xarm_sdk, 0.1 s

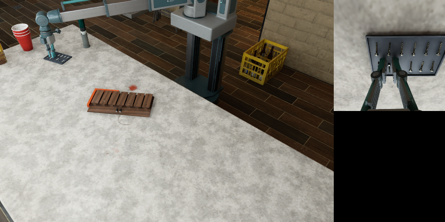R 885 -444 21, 6 3 -100, -36 93 0, 10. Base. Camera 1465 1122 936, -52 -51 -68, -70 72 0
arm.set_servo_cartesian([885.2, -444.2, 20.6, 179.9, 3.8, -159.1])
arm.set_gripper_position(92)
base.move(0.0, 0.0, 0.0)

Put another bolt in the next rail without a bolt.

arm.set_servo_cartesian([885.2, -444.2, 18.6, 179.9, 3.8, -159.1])
